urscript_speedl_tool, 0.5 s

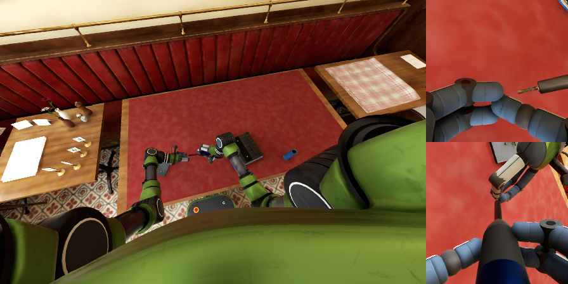R -69 818 326, -76 63 16, -55 -75 38, 19, tips 0 -18 127, 12 20 131, -12 16 130. L -182 916 346, 51 76 40, 83 -31 -47, 0, tips 0 4 129, 12 -3 130, -12 -5 131. Base. Camera 1737, 0 90 44, 100 0 0

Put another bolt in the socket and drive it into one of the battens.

speedl(in_tool([-0.082, -0.016, -0.077, 0.42, 0.09, -0.42]), a=5) # right
rq_move(248) # right
set_thumb([0.000, 0.000, 0.000]) # right
set_index([0.000, 0.000, 0.000]) # right
set_middle([0.000, 0.000, 0.000]) # right
speedl(in_tool([-0.057, -0.072, -0.057, 0.26, -0.30, 0.12]), a=5) # left
rq_move(250) # left
set_thumb([0.000, 0.010, 0.001]) # left
set_index([0.000, -0.012, 0.003]) # left
set_middle([0.000, -0.010, 0.001]) # left
set_base([0.000, 0.000, 0.000])
